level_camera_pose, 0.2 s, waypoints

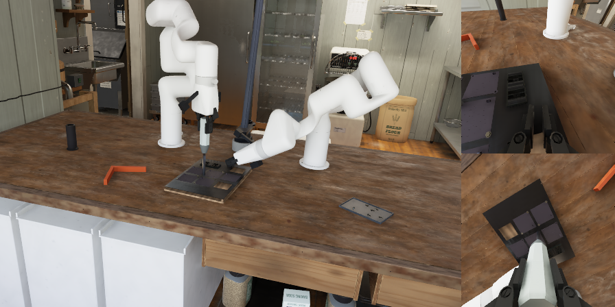R -71 392 1335, 1 100 0, -66 0 75, 34. L 37 562 1430, -70 54 47, 56 0 83, 12. Camera 604, 2 35 94, 100 -5 0
R482598584501600500434500575034 L509640607430554547556500583012

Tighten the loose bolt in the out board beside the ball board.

R482598584501600500434501575000 L509641607430554547555500583012
